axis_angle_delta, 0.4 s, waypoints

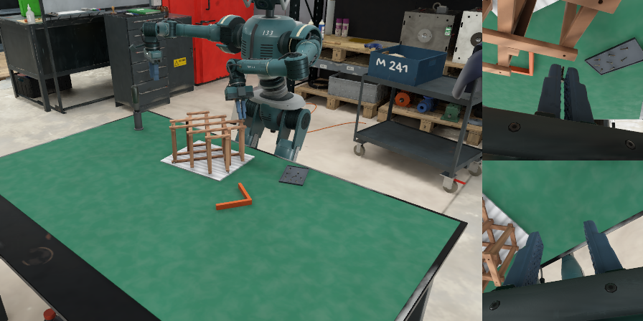R 442 -339 303, 1 0 -100, -35 -94 0, 46. L 388 142 211, 26 40 -88, -84 55 0, 6. Base. Camera 1646 1191 821, -69 -57 -44, -64 76 1

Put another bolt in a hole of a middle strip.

right position: 0.0 0.0 -0.2
left position: 0.0 0.0 -0.3; rotation: -0.81 0.53 -0.25 0.3; gripper: 0.0
base: 0.0 0.0 0.0
